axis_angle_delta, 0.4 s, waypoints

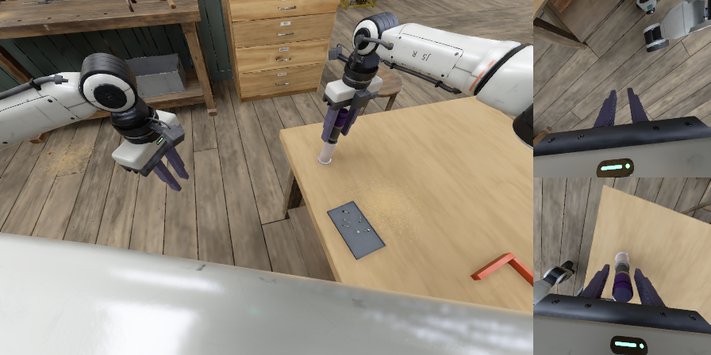R 598 -137 129, 0 -1 -100, 51 -86 1, 58. L 368 268 131, 0 0 -100, -98 17 0, 26. Base. Camera 140 10 545, 54 8 -84, 14 -99 0

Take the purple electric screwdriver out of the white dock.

right gripper: 1.8
base: 0.0 0.0 0.0
